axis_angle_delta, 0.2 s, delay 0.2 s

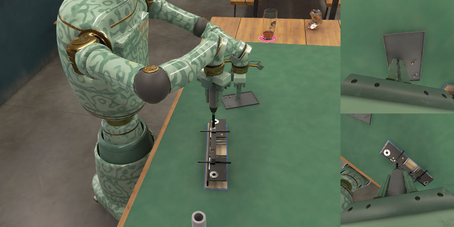R 462 -132 186, 0 -1 -100, 86 -50 0, 33. L 523 156 21, -1 0 -100, 12 -99 0, 6. Base. Camera 616 -1026 856, -26 74 -62, 96 27 -9

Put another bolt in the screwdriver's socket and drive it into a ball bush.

right position: 0.0 0.0 0.1; gripper: 0.1
left position: 0.6 0.0 -0.1; gripper: 0.8
